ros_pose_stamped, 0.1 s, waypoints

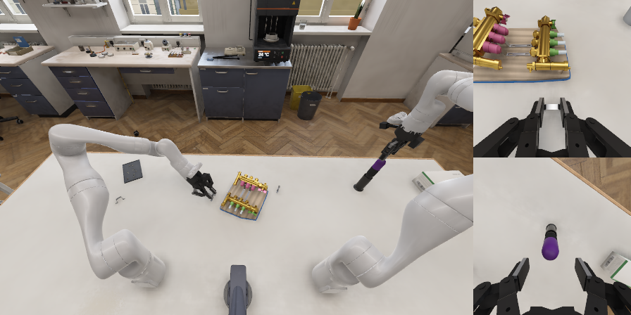R 479 -639 263, 0 0 -100, 50 -86 0, 71. L 402 145 41, -29 -64 -71, -91 42 0, 26. Camera -81 2 826, 68 2 -73, 3 -100 0
right_pose: {position: {x: 0.4793, y: -0.6394, z: 0.2631}, orientation: {x: 0.965, y: 0.260, z: 0.000, w: 0.000}}
right_gripper: {position: 0.0705}
left_pose: {position: {x: 0.4017, y: 0.1450, z: 0.0412}, orientation: {x: 0.497, y: -0.780, z: 0.207, w: 0.320}}
left_gripper: {position: 0.0255}

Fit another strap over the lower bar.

right_pose: {position: {x: 0.4792, y: -0.6393, z: 0.2632}, orientation: {x: 0.966, y: 0.260, z: 0.003, w: 0.000}}
left_pose: {position: {x: 0.4017, y: 0.1450, z: 0.0452}, orientation: {x: 0.500, y: -0.776, z: 0.209, w: 0.322}}
left_gripper: {position: 0.0227}
